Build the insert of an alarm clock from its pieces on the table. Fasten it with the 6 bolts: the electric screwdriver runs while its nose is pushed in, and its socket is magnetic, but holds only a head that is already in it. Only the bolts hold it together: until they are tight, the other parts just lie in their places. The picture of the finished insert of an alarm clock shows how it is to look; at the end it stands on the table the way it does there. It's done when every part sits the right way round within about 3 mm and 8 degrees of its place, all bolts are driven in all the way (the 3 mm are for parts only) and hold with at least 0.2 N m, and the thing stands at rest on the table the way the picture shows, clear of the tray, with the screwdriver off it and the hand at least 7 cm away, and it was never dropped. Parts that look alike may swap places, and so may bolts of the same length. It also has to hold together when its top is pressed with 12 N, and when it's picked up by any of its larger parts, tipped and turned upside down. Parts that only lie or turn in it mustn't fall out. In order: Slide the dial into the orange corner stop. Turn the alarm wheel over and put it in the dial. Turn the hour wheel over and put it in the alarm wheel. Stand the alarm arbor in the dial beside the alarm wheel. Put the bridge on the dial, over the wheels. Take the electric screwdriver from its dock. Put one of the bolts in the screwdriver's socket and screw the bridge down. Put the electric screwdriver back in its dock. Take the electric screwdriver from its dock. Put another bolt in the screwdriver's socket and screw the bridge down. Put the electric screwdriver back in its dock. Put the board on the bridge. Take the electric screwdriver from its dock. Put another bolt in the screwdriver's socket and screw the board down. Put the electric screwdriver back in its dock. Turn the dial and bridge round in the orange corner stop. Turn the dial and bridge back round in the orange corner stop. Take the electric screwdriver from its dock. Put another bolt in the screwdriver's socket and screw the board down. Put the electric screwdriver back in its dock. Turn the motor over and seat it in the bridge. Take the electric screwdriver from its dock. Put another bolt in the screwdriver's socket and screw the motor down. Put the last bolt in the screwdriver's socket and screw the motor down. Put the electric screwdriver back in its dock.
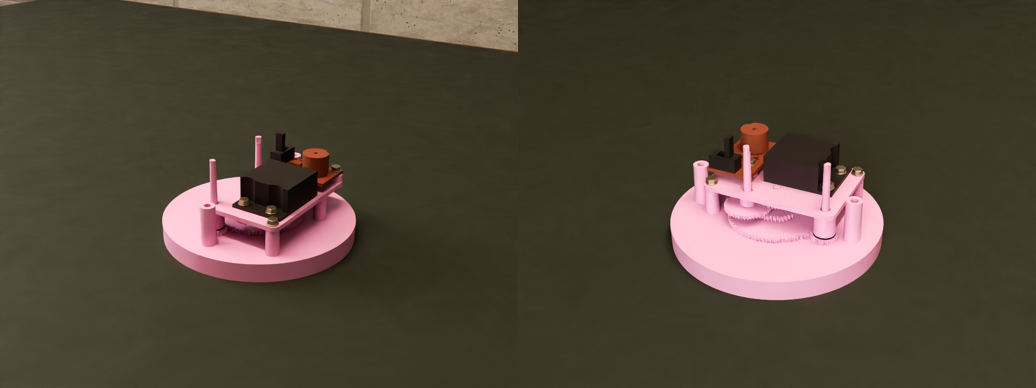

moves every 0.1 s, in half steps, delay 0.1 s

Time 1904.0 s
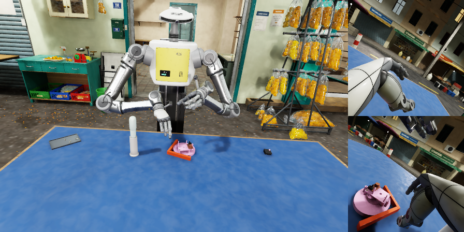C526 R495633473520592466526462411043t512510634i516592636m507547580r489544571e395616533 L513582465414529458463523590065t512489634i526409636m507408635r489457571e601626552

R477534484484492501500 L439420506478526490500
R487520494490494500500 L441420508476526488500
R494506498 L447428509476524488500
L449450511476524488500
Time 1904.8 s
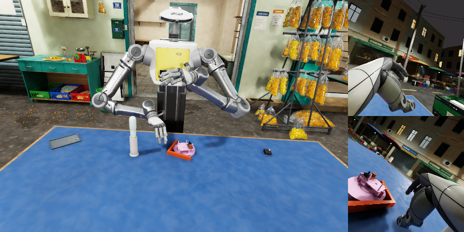C526 R490640468521587455533451420043t512510634i516592636m507547580r489544571e388615539 L487557469409535479503557582065t512490634i525408636m507408635r489457571e602606519

L452494520476526488500
L456496521476524488500
L460500523476524488500
L466502525476526488500
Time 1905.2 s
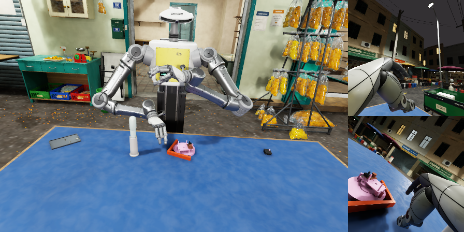C526 R490640468521587455533451420043t512510634i516592636m507547580r489544571e388615539 L476556473409541489523569568065t512490634i525408636m507408635r489457571e602599511

L471504524475526490500
L475506522476526488500
L475508522476526488500
L477510523475524487500
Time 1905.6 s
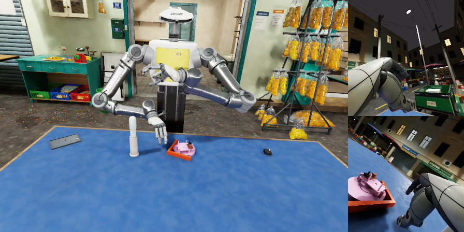C526 R490640468521587455533451420043t512510634i516592636m507547580r489544571e388615539 L469557478412548498541577549065t512490634i525408636m507408635r489457571e603589505

L478512524476524488500
L481512523476526488500
L487514522478526487500
L493520520478526487500
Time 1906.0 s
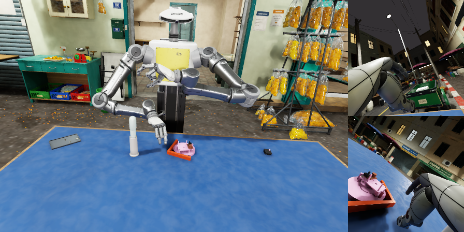C526 R490640468521587455533451420043t512510634i516592636m507547580r489544571e388615539 L464560484417555504554580525065t512490634i525408636m507408635r489457571e603578498

L495522518478528487500
L499524516476528486500
L501524516476526486500
L502524514478526487500
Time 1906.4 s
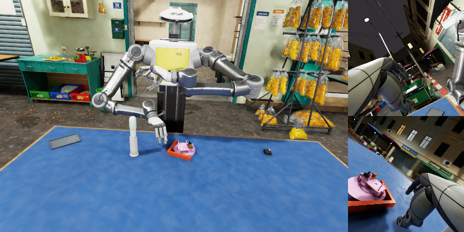C526 R490640468521587455533451420043t512510634i516592636m507547580r489544571e388615539 L463565488424564509565576499065t512490634i525408636m507408635r489457571e603563493

L505522513478528487500
L510518514479528485500e484438484
Re497496493 L515514510479528485500
L523510506480528483500
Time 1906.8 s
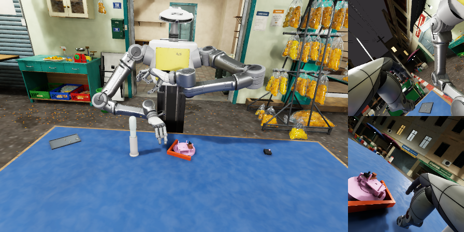C526 R490640468521587455533451420043t512510634i516592636m507547580r489544571e388615539 L464570491433573511569568474065t512490634i525408636m507408635r489457571e600550489

R499500502 L527504499480528483500
L528500498480528483500
L528506498481528485500
L531518497481528485500
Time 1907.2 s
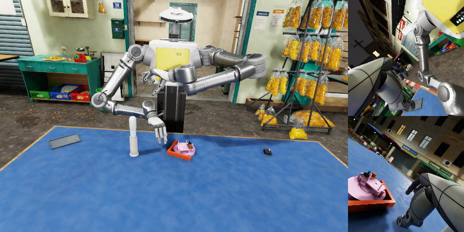C526 R489640468521587455533451420043t512510634i516592636m507547580r489544571e387615539 L469572491444582511568554450065t512490634i525408636m507408635r489457571e598536488

L537532492483528483500
L544550487484528481500e480472493
L545564480484526481500
L546574476485526482500
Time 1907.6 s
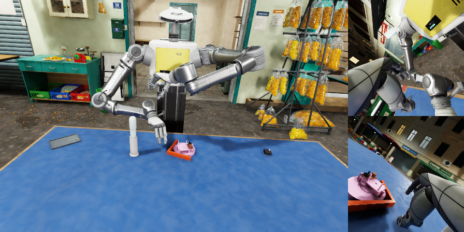C526 R489640468521587455533451420043t512510634i516592636m507547580r489544571e388614539 L478580490456589511561538430065t512490634i525408636m507408635r489457571e595529487

L546578473487526481500
L544578475487526481500
L547578474487526481500
L553578473487524481500
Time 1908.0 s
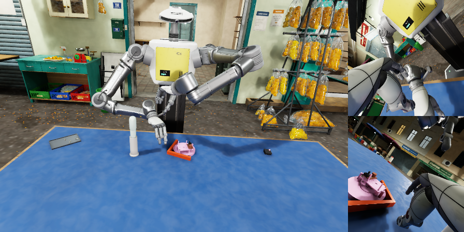C526 R489640468521587455533451420043t512510634i516592636m507547580r489544571e388614539 L488597484469595508549523416065t512490634i525408636m507408635r489457571e590529485

L557578471488522479500
L558578470489522480500
L559576468492520480500
L560576466492520480500e466518489
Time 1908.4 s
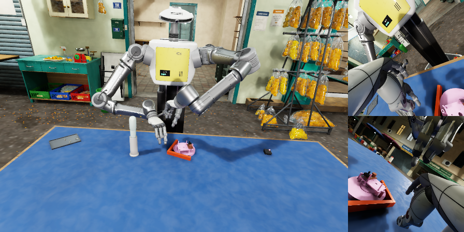C526 R489640468521587455533451420043t512510634i516592636m507547580r489544571e388614539 L501614477483598504536510407065t512490634i525408636m507408635r489457571e586533483

L558572465491520481500
L548564470491518484500
L537550479493512485500
L521530488495506489500
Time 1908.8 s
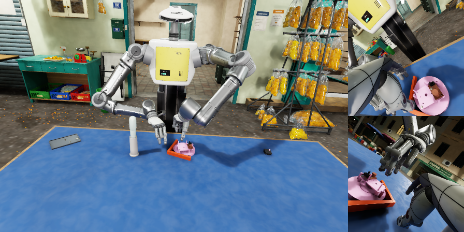C526 R489640468521587455533451420043t512510634i516592636m507547580r489544571e388614539 L514629470496600501523502403065t512490634i525408636m507408635r489457571e580537481

L510514497498504496500
L503504500498502499500
hold
hold
